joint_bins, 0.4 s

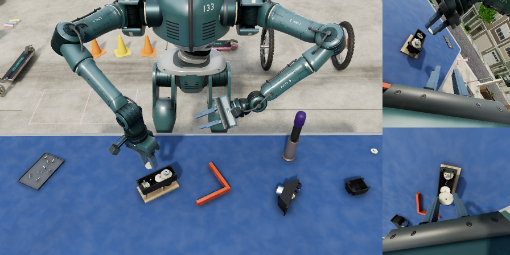R joints 103 30 -126 86 -70 50 83, 526 -138 136, 7 20 -98, -59 -78 -20, 33. L joints 96 48 -134 117 47 19 -120, 380 32 183, 12 -93 -34, -76 -31 57, 29. Torso joints 413. Base. Camera 1232 11 1035, -69 -1 -72, 0 100 -1

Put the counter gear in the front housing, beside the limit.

118 99 129 91 127 163 152 70 130 128 128 129 128 128 129 68 126 128 128 128
